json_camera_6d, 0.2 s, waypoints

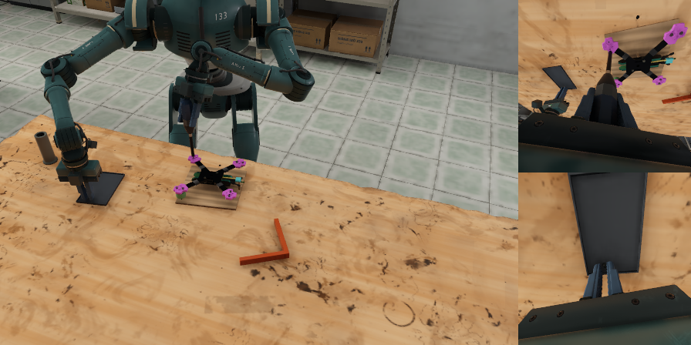R -519 69 1307, 0 77 63, 100 0 0, 10. L -216 -155 1293, -25 93 28, 83 35 -43, 34. Base. Camera 905, 0 -77 -63
{"right": {"position": [-0.519, 0.069, 1.307], "rotation": [0.004, -0.633, 0.774, 1.000, 0.004, -0.001], "gripper": 0.010}, "left": {"position": [-0.216, -0.155, 1.293], "rotation": [0.495, -0.132, 0.859, 0.833, 0.353, -0.426], "gripper": 0.034}, "base": [0.000, 0.000, 0.000]}

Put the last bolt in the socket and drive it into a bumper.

{"right": {"position": [-0.519, 0.073, 1.310], "rotation": [0.008, -0.633, 0.774, 1.000, 0.007, -0.004], "gripper": 0.010}, "left": {"position": [-0.215, -0.156, 1.292], "rotation": [0.495, -0.132, 0.859, 0.833, 0.354, -0.426], "gripper": 0.000}, "base": [0.000, 0.000, 0.000]}
